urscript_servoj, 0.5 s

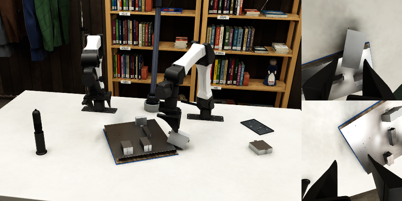R joints 12 9 89 76 77 4, 337 -202 150, 5 24 -97, -16 96 22, 75. L joints 31 11 99 59 92 -63, 381 162 92, 17 -6 -98, 98 -5 18, 60. Camera 1689 208 791, -91 -12 -40, -14 99 2
servoj([0.2041, 0.1506, 1.5550, 1.3330, 1.3491, 0.0645]) # right
rq_move(2) # right
servoj([0.5362, 0.1983, 1.7306, 1.0338, 1.6081, -1.0974]) # left
rq_move(52) # left

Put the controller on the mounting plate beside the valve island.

servoj([0.5338, 0.2326, 1.7967, 0.9327, 1.6081, -1.1009]) # left
